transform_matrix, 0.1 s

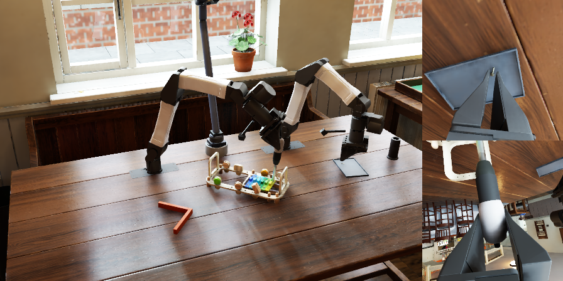R 372 102 191, 46 60 -65, -80 61 0, 34. L 294 452 33, 0 0 -100, -76 65 0, 10. Camera 1708 -642 952, -84 30 -44, 34 94 -1
right matrix: -0.392 -0.795 0.463 0.372 -0.516 0.607 0.605 0.102 -0.761 -0.002 -0.648 0.191; gripper: 0.034
left matrix: -0.647 -0.762 -0.002 0.294 -0.762 0.647 -0.004 0.452 0.004 -0.001 -1.000 0.033; gripper: 0.010

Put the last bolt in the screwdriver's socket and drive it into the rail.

right matrix: -0.375 -0.795 0.477 0.369 -0.495 0.607 0.622 0.098 -0.784 -0.003 -0.621 0.191; gripper: 0.024
left matrix: -0.646 -0.763 -0.001 0.294 -0.763 0.646 -0.003 0.452 0.003 -0.001 -1.000 0.033
